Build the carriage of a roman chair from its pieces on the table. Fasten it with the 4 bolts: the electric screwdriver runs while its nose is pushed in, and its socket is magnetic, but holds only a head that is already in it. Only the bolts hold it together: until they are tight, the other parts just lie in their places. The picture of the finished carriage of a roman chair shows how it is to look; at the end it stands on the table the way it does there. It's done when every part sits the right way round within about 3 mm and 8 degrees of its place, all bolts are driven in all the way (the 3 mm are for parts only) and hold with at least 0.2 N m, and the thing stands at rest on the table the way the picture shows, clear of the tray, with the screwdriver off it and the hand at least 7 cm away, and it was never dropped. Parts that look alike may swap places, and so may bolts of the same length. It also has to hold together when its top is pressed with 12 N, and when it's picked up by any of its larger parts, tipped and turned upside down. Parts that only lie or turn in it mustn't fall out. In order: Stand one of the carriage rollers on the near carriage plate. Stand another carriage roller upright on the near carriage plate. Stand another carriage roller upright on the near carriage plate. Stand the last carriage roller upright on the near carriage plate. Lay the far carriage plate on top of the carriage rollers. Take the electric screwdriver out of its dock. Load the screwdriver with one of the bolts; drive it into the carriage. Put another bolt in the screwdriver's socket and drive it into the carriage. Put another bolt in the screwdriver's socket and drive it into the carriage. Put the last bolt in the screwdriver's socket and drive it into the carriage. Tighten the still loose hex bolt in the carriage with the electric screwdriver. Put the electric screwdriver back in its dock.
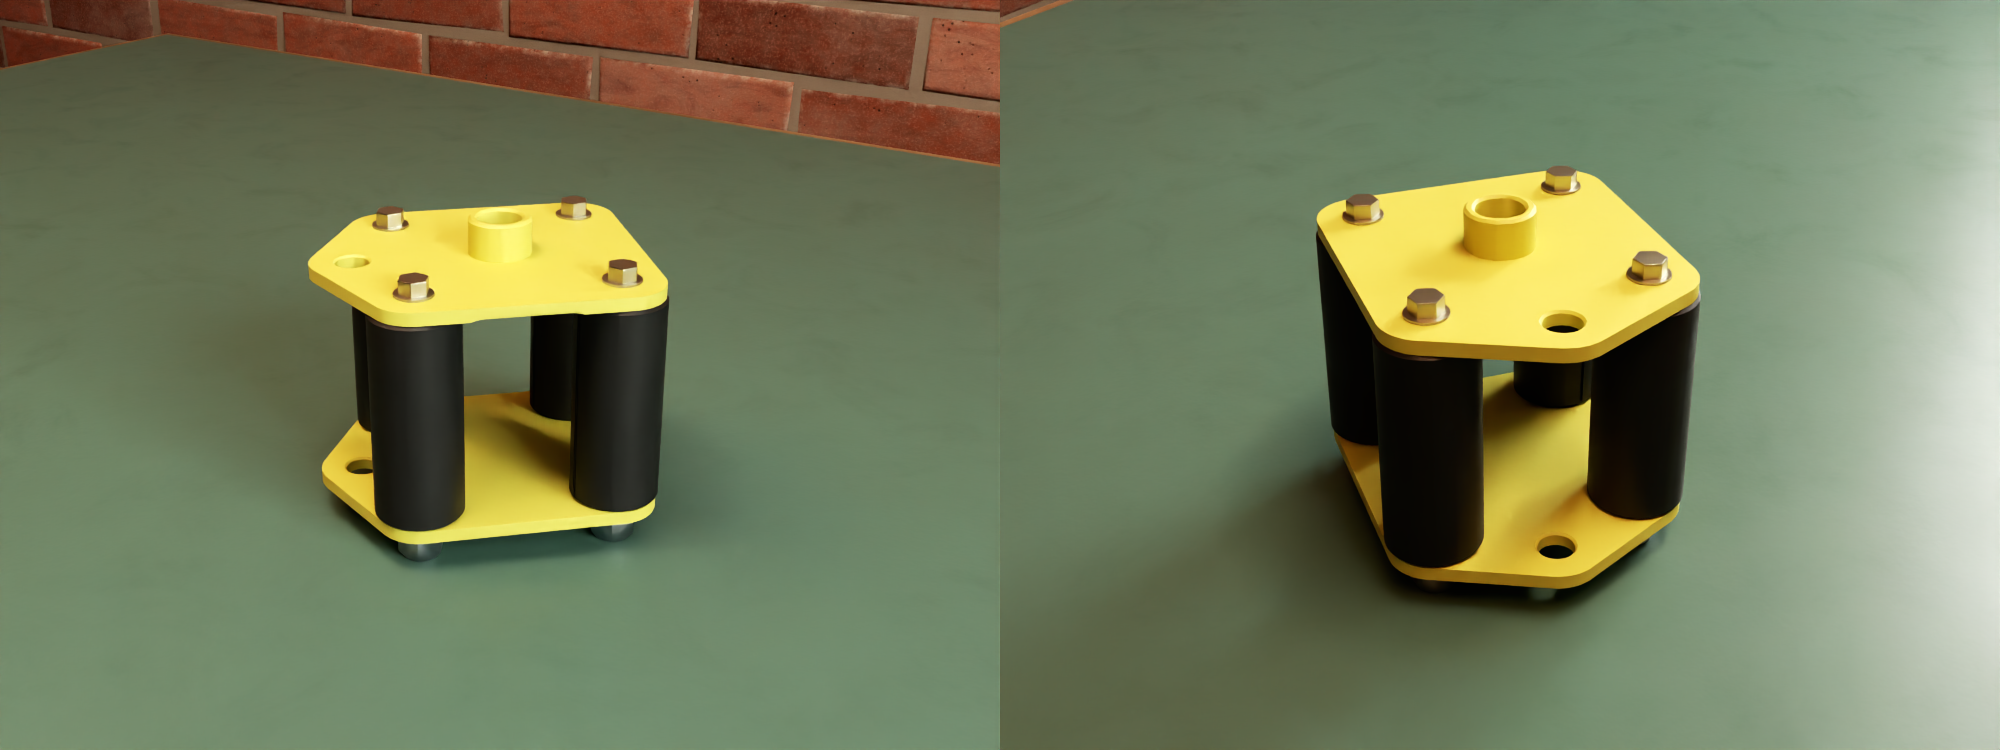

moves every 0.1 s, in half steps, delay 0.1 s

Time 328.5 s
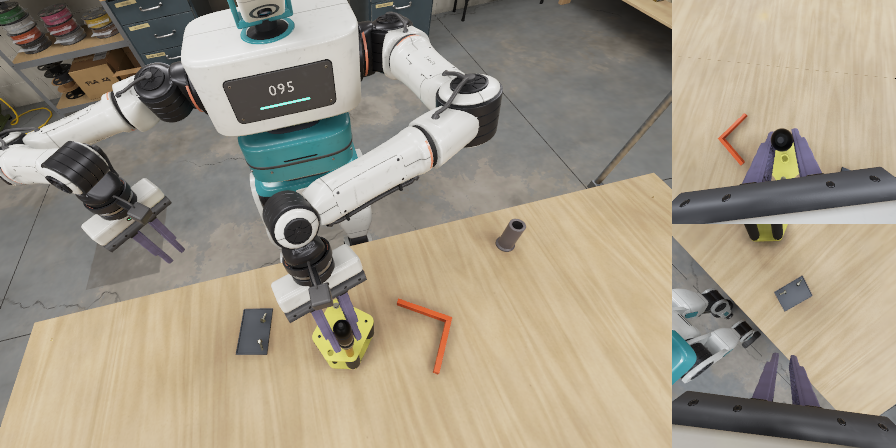C556 R399648333501600501437501422020e334600365 L491649285518592466412500452029e542584348

hold
hold
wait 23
R504504496500494500491 L501506499
R509514489500480500500 L500496500
R517524481501464501500e513508476 L500486500
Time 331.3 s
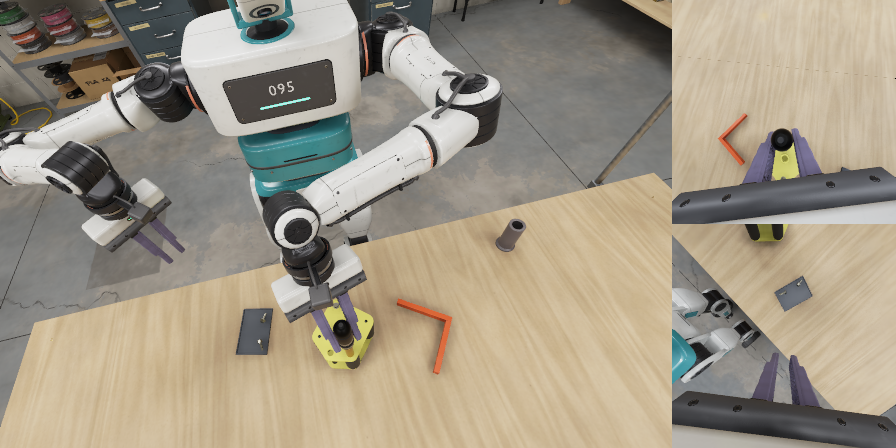C556 R399648332501600501440501420017e335601364 L491648285518592466412500452029e542583348

R526530475500450500500 L500476500
R530532471497440500500 L498460507498498504500
R532536470499436501500 L492454527494492514500
R535536467500436500500 L486456546490486524500
R532536470500438500500 L483466563487480535500
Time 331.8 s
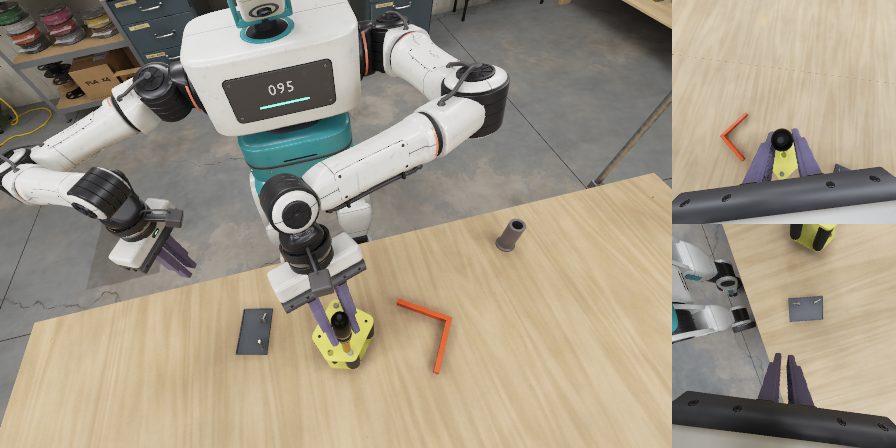C556 R407657324500600501488501401011e342607354 L490640289513592464414492449029e548579351

R527534471499442499500 L480474569485478539500
R526532472499446499500 L482478565488480537500
R526530472499446499500 L482482556494482531500
R527532471499442501500 L485486548495484527500
R530536471499438501500 L488488537497490520500
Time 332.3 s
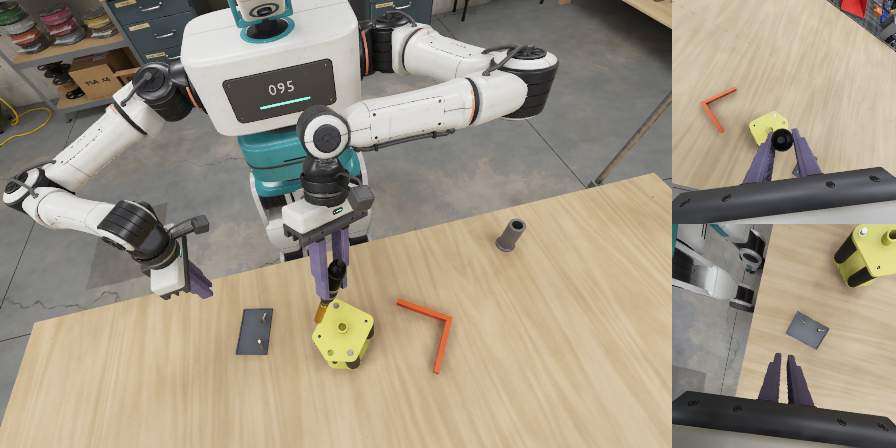C556 R415666316501600501541501409011e349612347 L485633306491588454433461437029e564581359

R532536470499436499500 L495492518500496511500
R530536468499438499500 L498498504
R527532471500444500500
R527530474500448500500
R529530472499444499500
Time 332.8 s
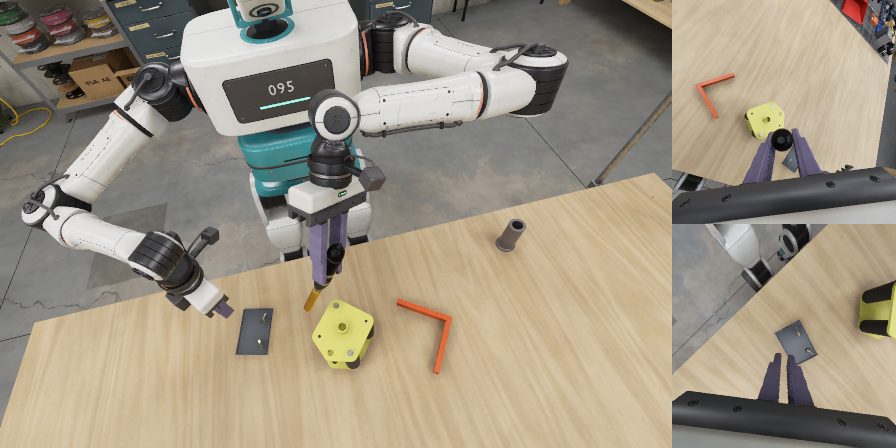C556 R423676308500600502584501446011e357617341 L485632309486587453438456435029e566582360

R530534471499440499500
R530534468497438500500
R529534467497436500500
R529534467499436499500
R529534469500442500500
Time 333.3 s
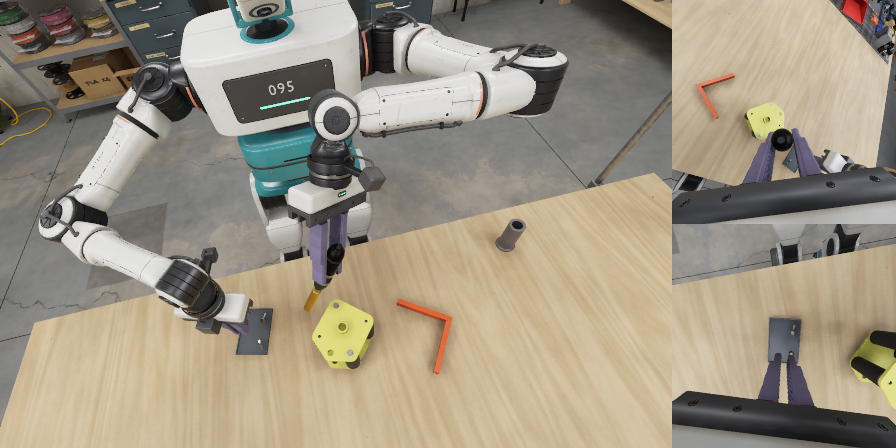C556 R431684300500600501600500495011e365619337 L485632309486587453438456435029e566582360

R523528475500454500500 L500498500499500501500
R514518483499468499500
R507506493497484500500
R501502499
R500500500
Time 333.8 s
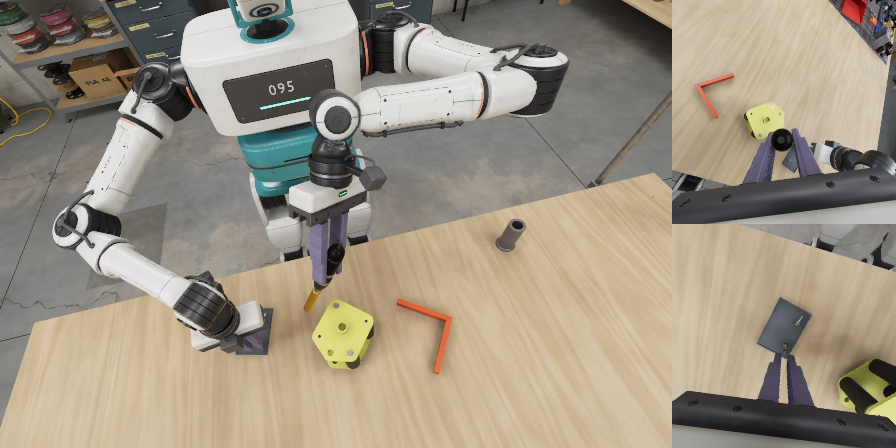C556 R436690295500600501595500532011e371620333 L484632309486587453438455436029e566582360

hold
hold
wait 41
R500506500
R500524500
R500538500
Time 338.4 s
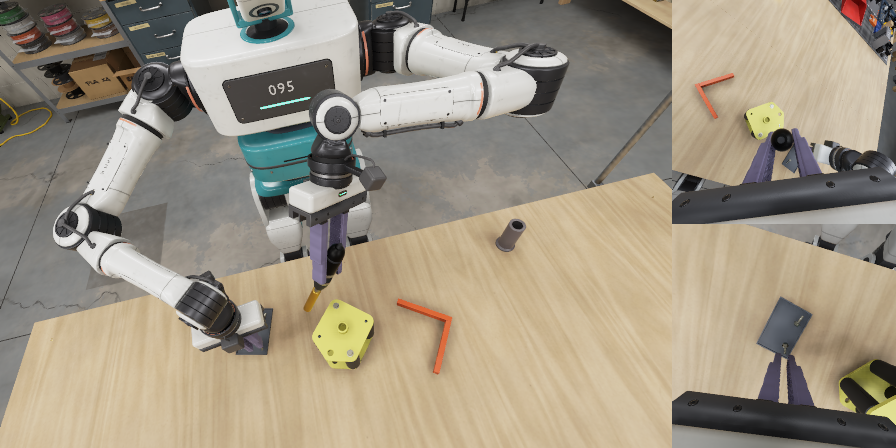C556 R436693294500600500595500532011e371621334 L485632309486587453438455436029e566582360

R500540500
R501532499
R501524501
R500516503
R498506504
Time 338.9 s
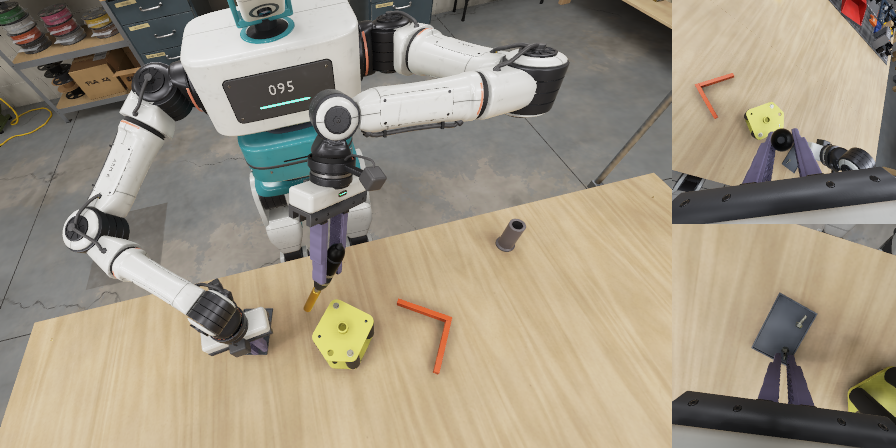C556 R436701295500600500595500532011e372624335 L485632309486587453438455436029e566582360

R497502506
R497506506
R498508504
hold
hold
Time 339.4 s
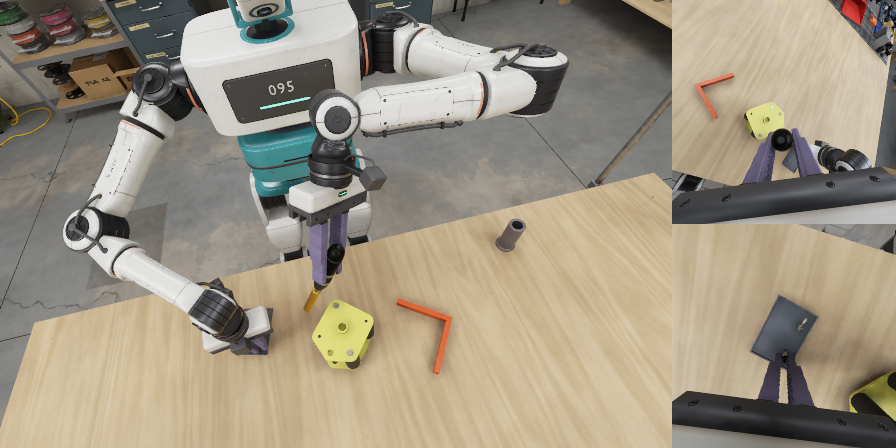C556 R436702296500600500595500531011e372625335 L485632309486587453438455436029e566582360

R500500500501500499489
hold
R500500500500500500500
hold
hold
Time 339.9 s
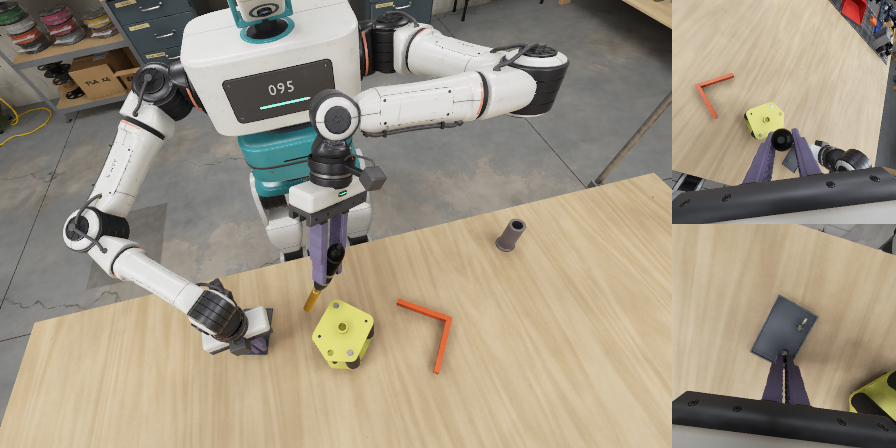C556 R436702296500600501595500532005e372625335 L485632309486587453438455436029e566582360

hold
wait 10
R500490500
R500470497
R507454499504510493500
R520448506512526480500
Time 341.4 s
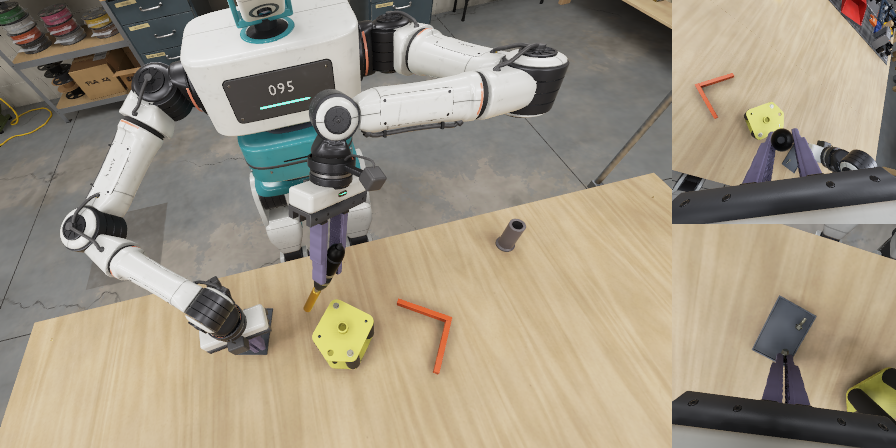C556 R436698295501600501595499531005e371624335 L485632309486587453438455436029e566582360

R531454509519538474500
R537466509523544469500
R541472508528546468500
R542472509530544471500
R542474509535542472500
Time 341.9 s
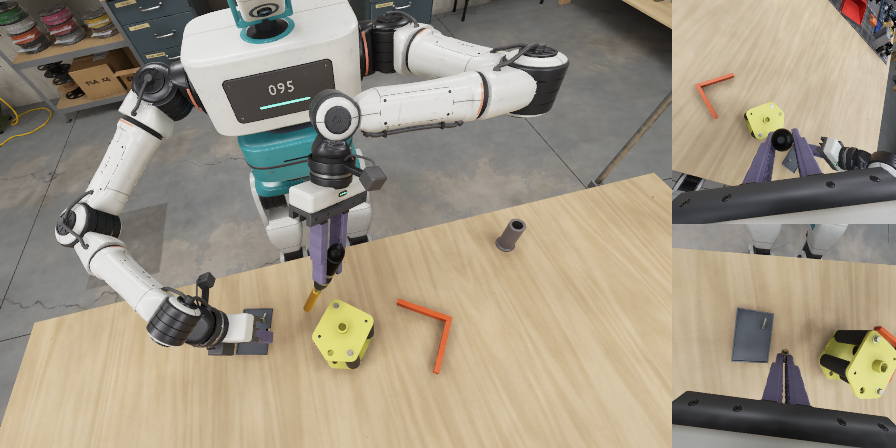C556 R446686297533593517594470486005e368624337 L484632309486587453438455436029e567582360

R541474508536542474500
R538472508539542474500
R538468508541538477500
R535470508541532480500
R531474506536528482500
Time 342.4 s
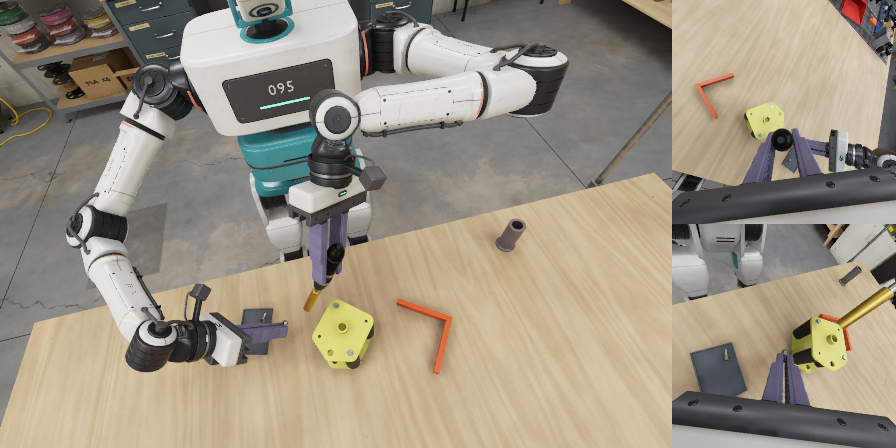C556 R457678299561573531573465441005e369628338 L485632309486587453438455436029e566582360

R530474508537526484500
R532472508544526483500
R537470506550526483500
R537468506551524484500
R530470505546520487500
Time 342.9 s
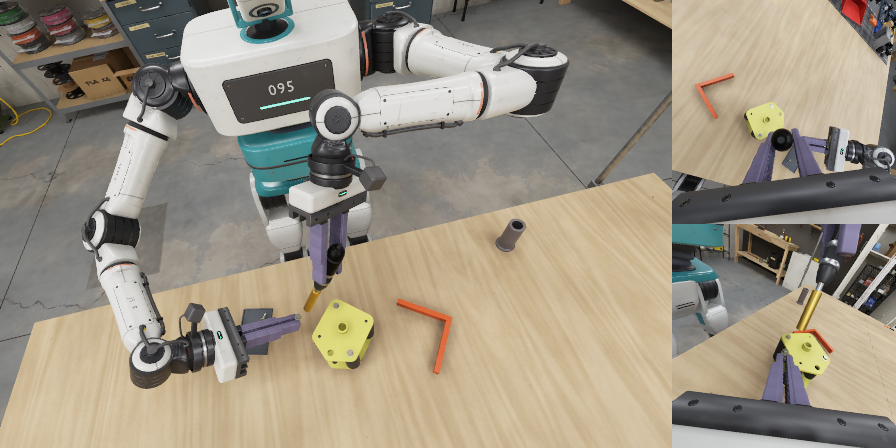C556 R466670301579547540550487415005e373634339 L485632309486587453438455436029e566582360

R524474505536514488500
R514484503524508491500
R507494502
hold
hold
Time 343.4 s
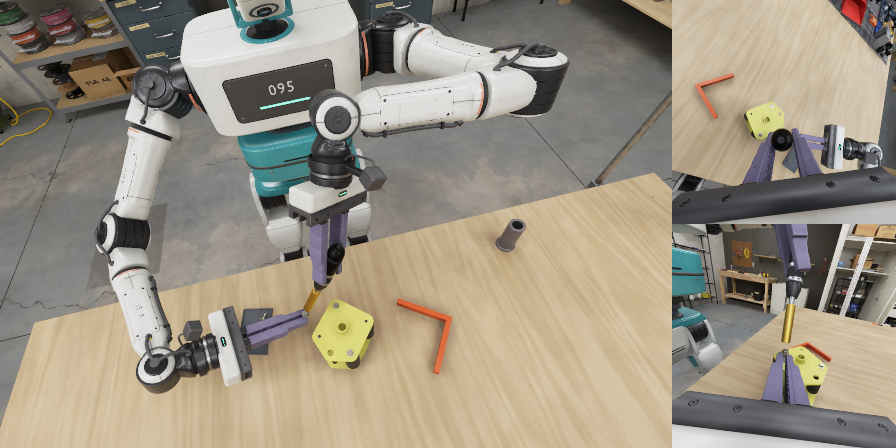C556 R469667301585533542544500410005e376636340 L485632309486587453438455436029e566582360

hold
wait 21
R500496503
R501490504501500501500
R501486504
R501486504
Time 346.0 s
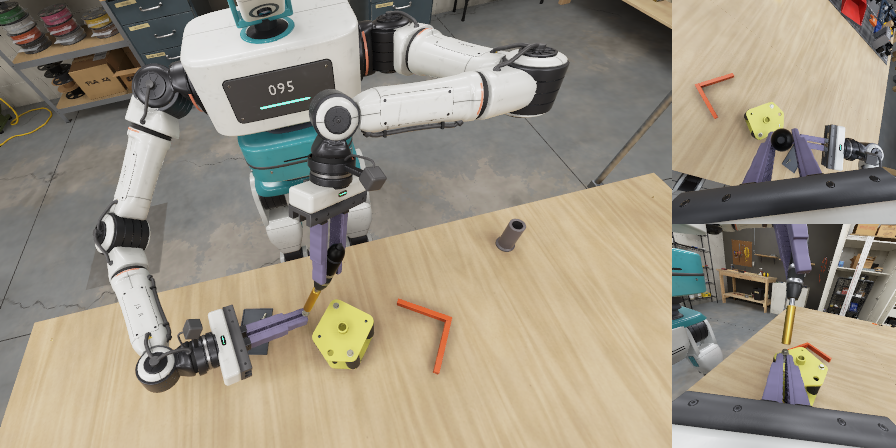C556 R469665302584534542544501410005e375635340 L485632309486587453438455436029e566582360

R503488503
R504490502
R504490502
R506490503
R508490503
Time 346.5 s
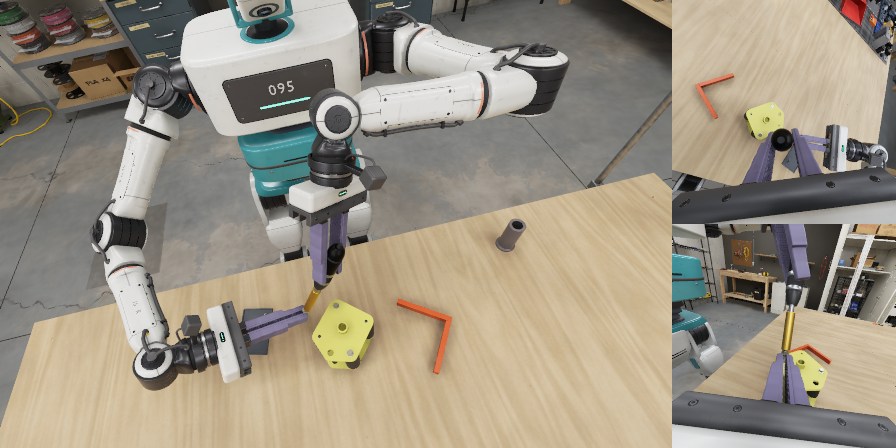C556 R470663302584535541544501410005e374635340 L485632309486587453438455436029e567582360

R508490503
R510490504
R511492506
R511492506
R510492507501500499500
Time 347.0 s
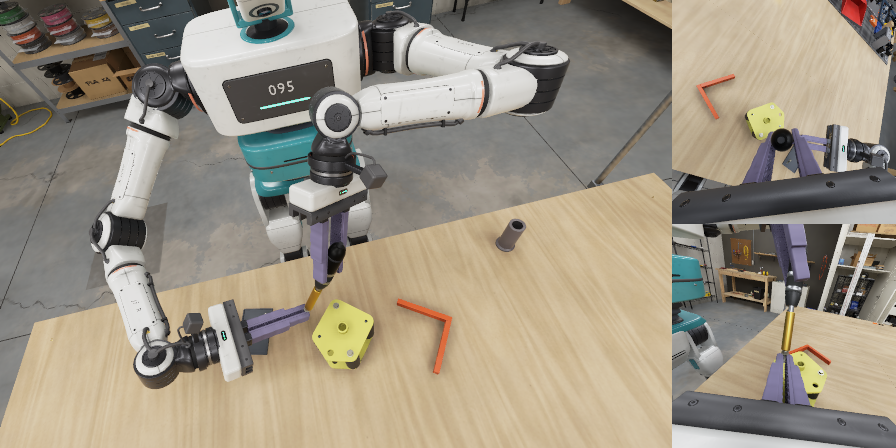C556 R471662303584535541544501410005e374635339 L485632309486587453438455436029e566582360

R507492504498500504500
R504490502493500510500
R504490502493498513500
R503490503493498513500
R503490503494500511500
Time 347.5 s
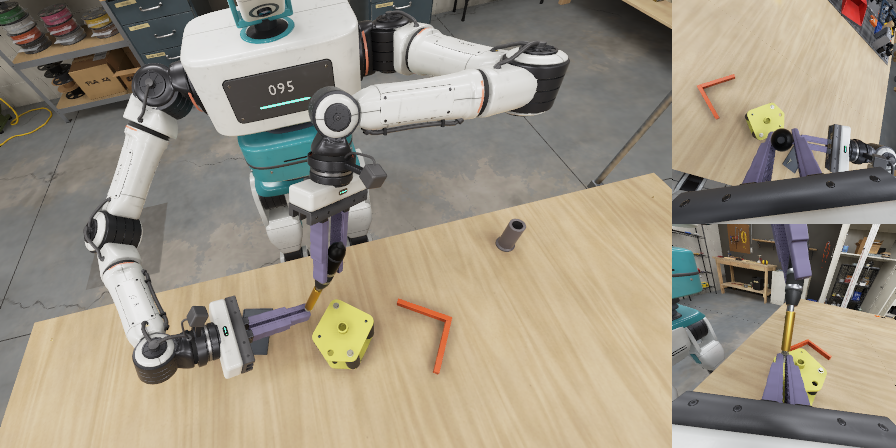C556 R471662303580545539543501410005e373631338 L485631309487587453438455436029e566582360

R503488503494500508500
R503488503496498507500
R504490502497498506500
hold
hold
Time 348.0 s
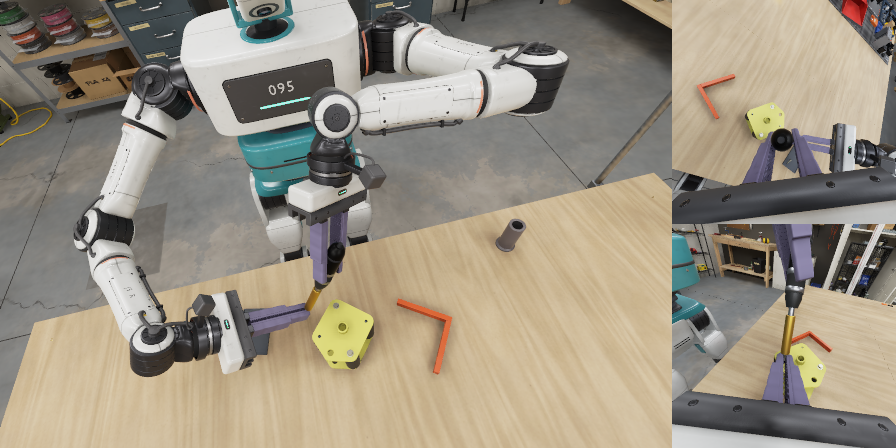C556 R471661302575554537543501410004e372628337 L485632309486587453438455436029e566582360

R504496504502500496500
R506498503504500493500
hold
hold
hold
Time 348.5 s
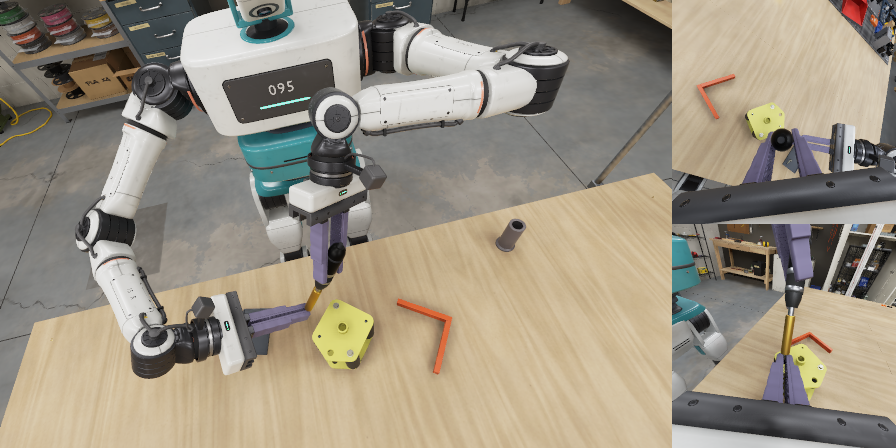C556 R471662302577552538543502410004e372629337 L485632309487587453438456435029e566582360

R503496503
hold
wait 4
R503496503500500497516
R501498501
R501500501
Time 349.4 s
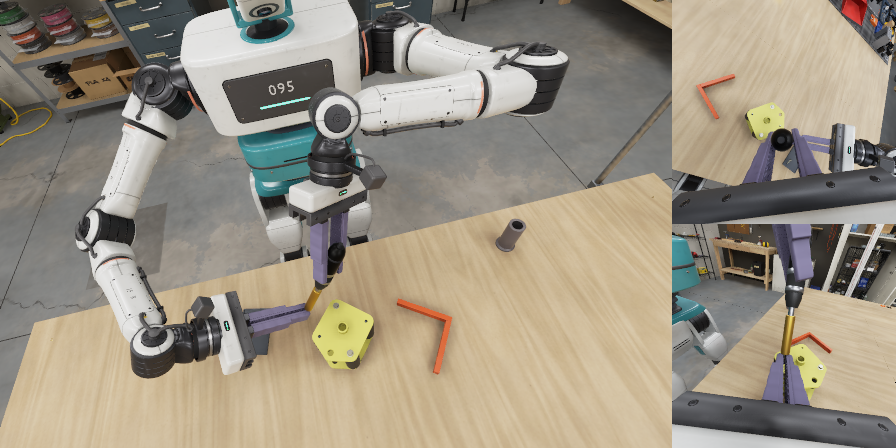C556 R471662303577552537543501410005e372629337 L485632309486587453438455436029e566582360

R501500501
hold
hold
hold
hold
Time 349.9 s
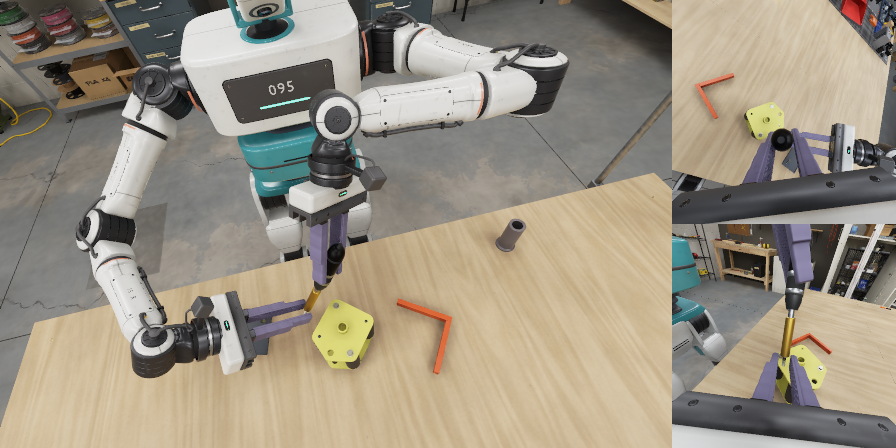C556 R471661303577551538543501410021e372630337 L485632309486587453438455436029e566582360

hold
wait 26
R494496497 L500494503
R479488490 L504484510
R459478484499500501500 L504478510500502497500
R437470483497500508500 L499490496500512489500
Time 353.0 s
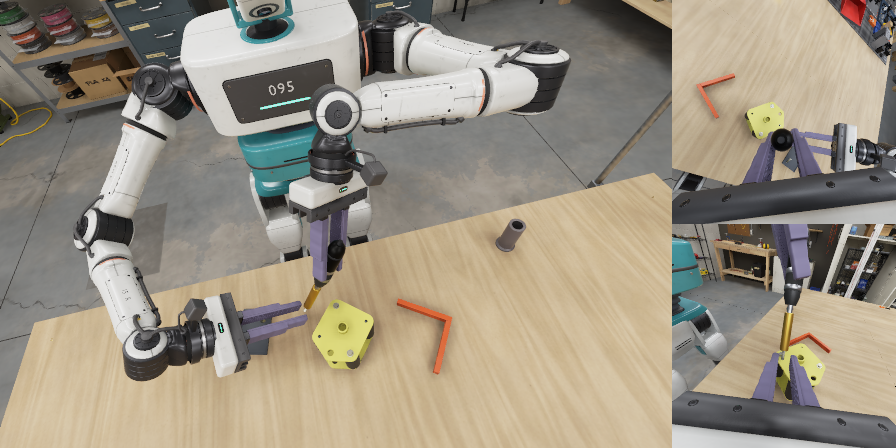C556 R466659301577552537543501410021e370628337 L485630310486587453437455436029e567581361

R418470490491498517500e455456502 L492510477502520479500
R407482501487498527500 L488526464503526472500
R402492511484500535500 L485532459502530470500
R399492514481500538500 L487530460502530473500
R399492511481500538500 L488526464503526477500
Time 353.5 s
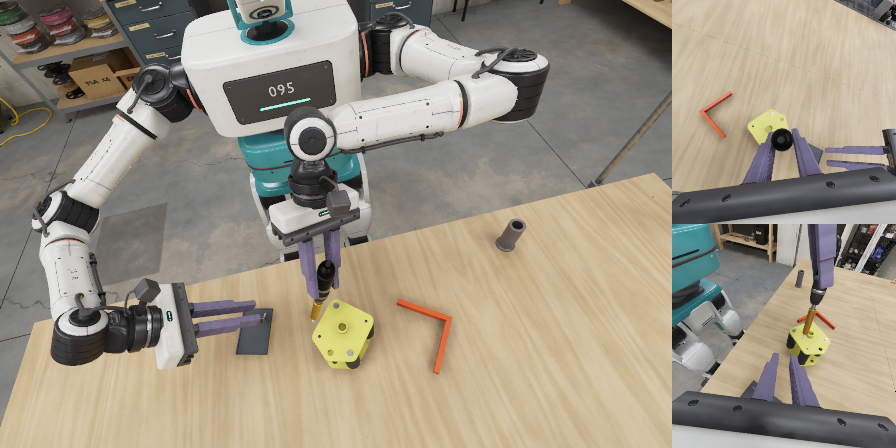C556 R444655301563571531543501410021e358618340 L482636302496590457417473451029e558580355

R398492509482500539500 L488522470502522482500
R401490509484498538500 L491516476502516484500
R411490508485498534500 L496506487500508492500
R418492507487500529500
R419492508487500529500
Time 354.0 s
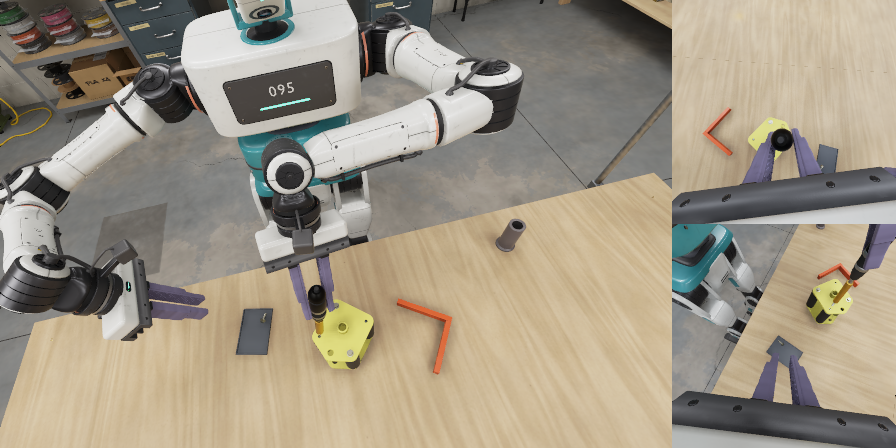C556 R415652304533593516543500410021e345607349 L480640296502591459408486464029e549580351

R415490510485498531500
R408488511484498532500
R409488509484500532500
R426490507488500528500
R449492505494500520500
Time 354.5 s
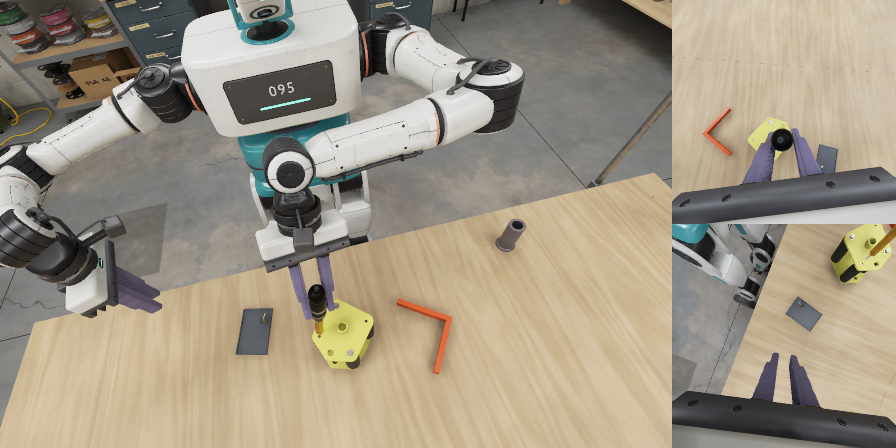C556 R392649307505600502543500410021e338602358 L480640296502591459408486464029e549580351

R476496501496500510500 L500500500
hold
R500500500
hold
hold
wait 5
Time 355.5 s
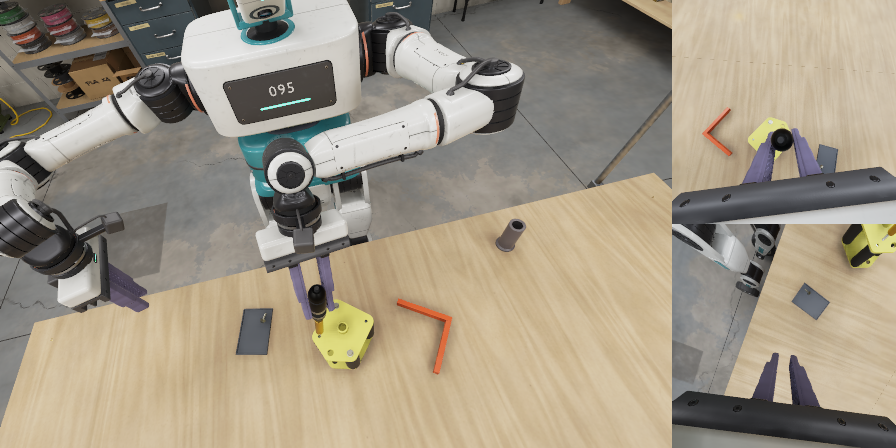C556 R389649307500600500543500410021e338601359 L480640296502591459408486464029e549580351

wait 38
L500500500
L499506499500502500500
L499510499
L499510499
L497508500
L499510499
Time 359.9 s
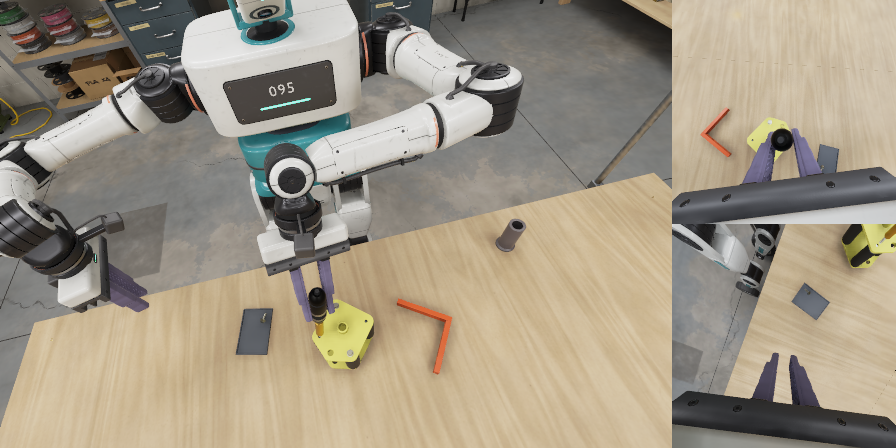C556 R389649307500600500543500410021e338601359 L480643296502591459408486465029e549582351

L500508500
L500506500
L500506500
L500508500
L499510499
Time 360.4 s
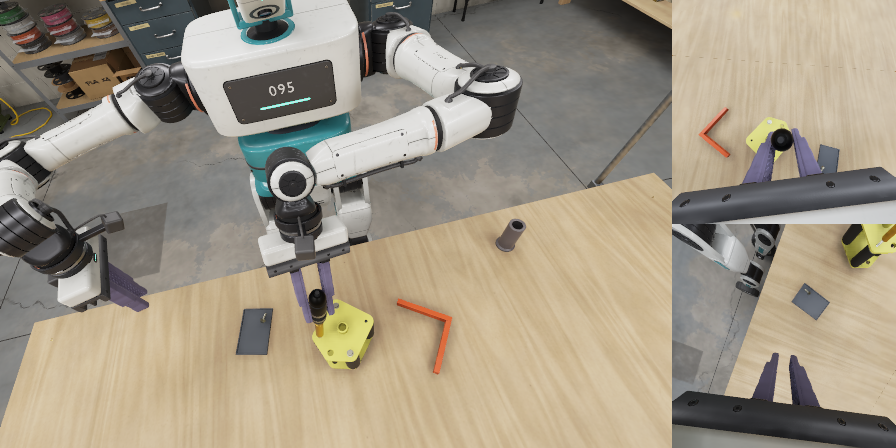C556 R389648307500600500543500410021e338601359 L480644296502591459408486465029e549582351

L499512499503500500500
L496510498503500497500
L493510498503500494500
L492510497502500493500
L492500497502500493500
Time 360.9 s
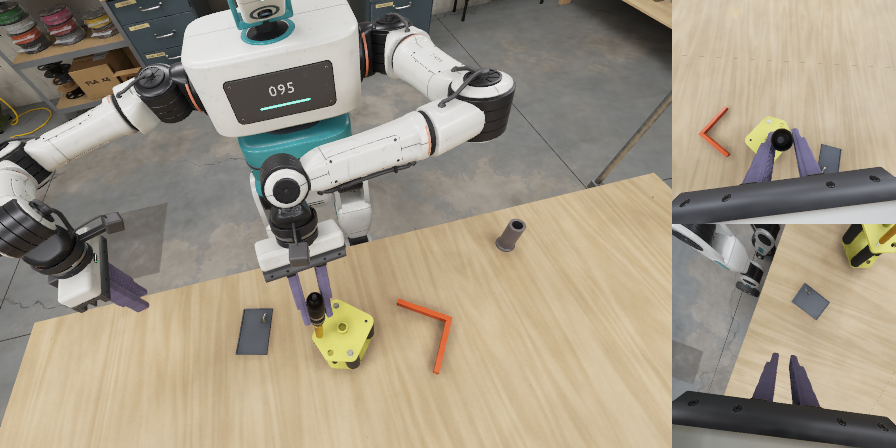C556 R389649307500600500543500410021e338601359 L478646295505592461407490464029e545583349

L492496497502500493500
L492498497504500493500
L492500497502500493500
L492498497502500493500
L492498497502500493500
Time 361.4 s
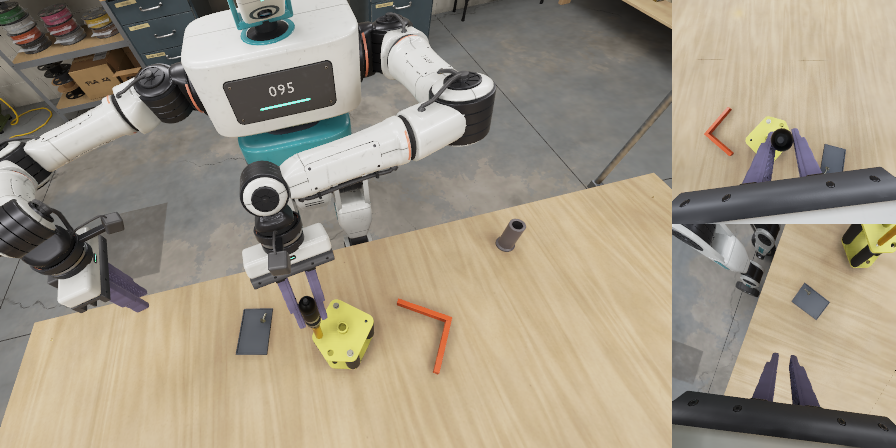C556 R389649307500600500543500410021e338601359 L476646294510592463407496464029e539582348

L493502498502500496500
L497504500500500497500
L500504500
L501506499500500500500
L501508499
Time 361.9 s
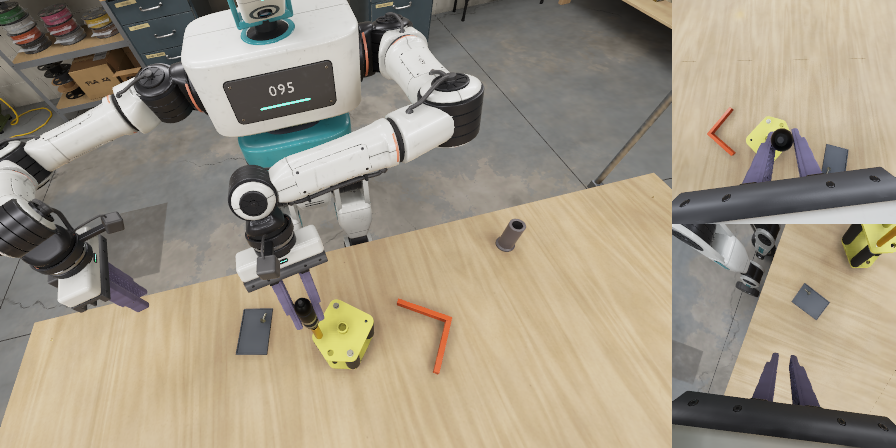C556 R389648307500600500543500410021e338601359 L475647294513592464407500464029e535582347

L501510499
L500510500
hold
hold
L501510499
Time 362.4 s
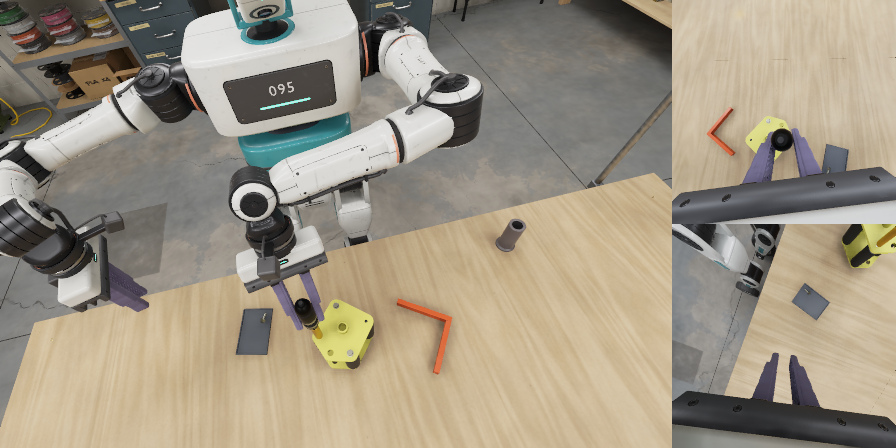C556 R389649307500600500543500410021e338601359 L475647294514592464407500464029e535582347

hold
hold
L500510497
hold
L501510499
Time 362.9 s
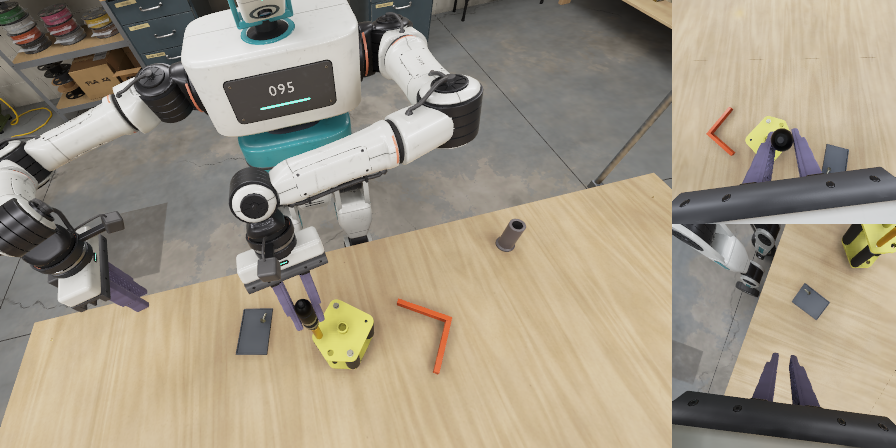C556 R389648307500600500543500410021e338601359 L475648294514592464407500464029e535582347

L501510499
L500512500
hold
hold
hold
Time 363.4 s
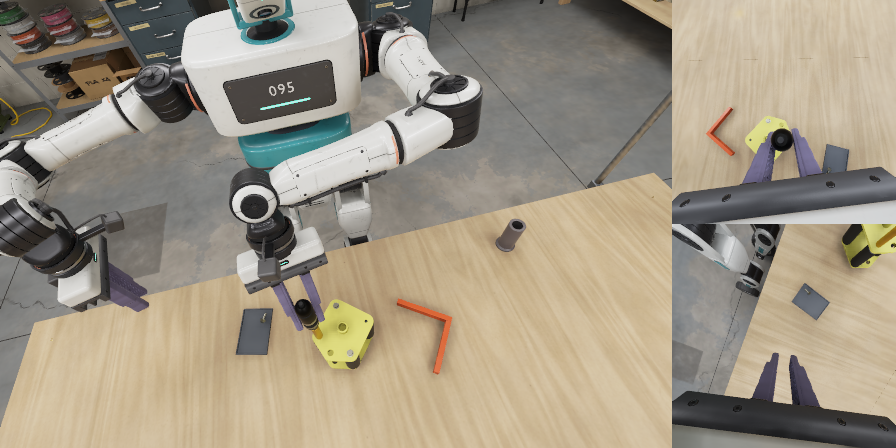C556 R389648307500600500543500410021e338601359 L475648294514592464407500464029e535582347

hold
L499512499
hold
hold
L501512499
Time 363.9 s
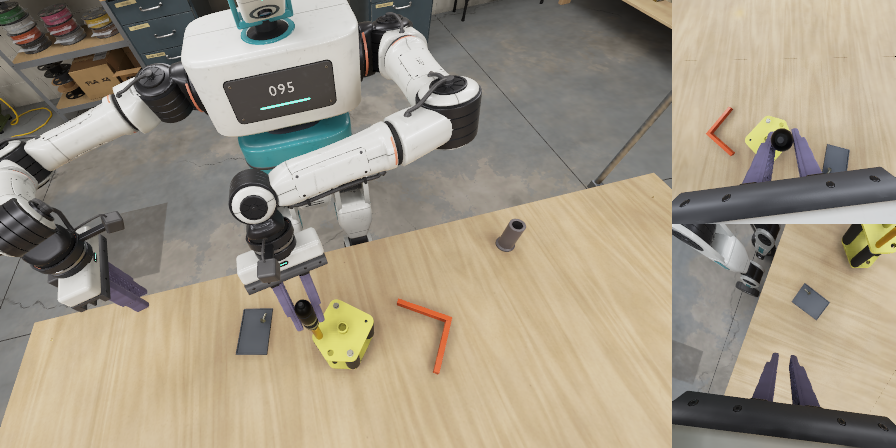C556 R389648307500600500543500410021e338601359 L475648294514592464407500464029e535583347

hold
L500512500
hold
hold
hold
